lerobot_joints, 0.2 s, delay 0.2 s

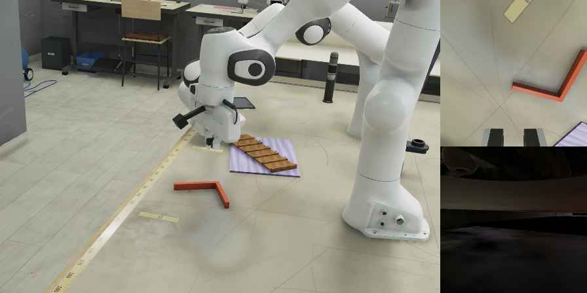R joints 33 60 -19 82 60 103 24, 525 -31 39, -79 50 -36, -54 -84 0, 6. L joints 12 -8 -27 149 -6 38 32, 481 470 200, 0 0 -100, 68 -74 0, 17. Camera 202 1715 701, 19 -91 -37, -97 -23 7
{"right_j1.pos": 33.3, "right_j2.pos": 60.0, "right_j3.pos": -18.8, "right_j4.pos": 82.3, "right_j5.pos": 60.2, "right_j6.pos": 103.1, "right_j7.pos": 24.4, "right_grip.pos": 7, "left_j1.pos": 11.7, "left_j2.pos": -7.7, "left_j3.pos": -26.9, "left_j4.pos": 148.7, "left_j5.pos": -5.7, "left_j6.pos": 38.0, "left_j7.pos": 32.1, "left_grip.pos": 21}

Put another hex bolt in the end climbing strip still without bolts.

{"right_j1.pos": 33.3, "right_j2.pos": 60.0, "right_j3.pos": -18.8, "right_j4.pos": 82.3, "right_j5.pos": 60.2, "right_j6.pos": 103.1, "right_j7.pos": 24.4, "right_grip.pos": 26, "left_j1.pos": 11.7, "left_j2.pos": -7.7, "left_j3.pos": -26.9, "left_j4.pos": 148.7, "left_j5.pos": -5.9, "left_j6.pos": 38.0, "left_j7.pos": 32.3, "left_grip.pos": 21}
